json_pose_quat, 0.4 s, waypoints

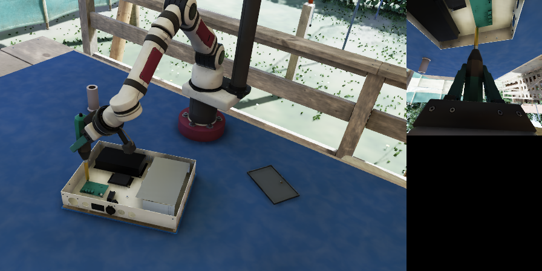R 460 -99 150, 2 -67 -75, 100 3 0, 34. Camera 969 546 768, -71 -39 -58, -54 84 9
{"arm": {"position": [0.460, -0.099, 0.150], "rotation": [0.255, 0.649, 0.672, -0.249], "gripper": 0.034}}

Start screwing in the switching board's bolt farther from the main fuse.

{"arm": {"position": [0.460, -0.099, 0.149], "rotation": [0.255, 0.649, 0.672, -0.248], "gripper": 0.000}}
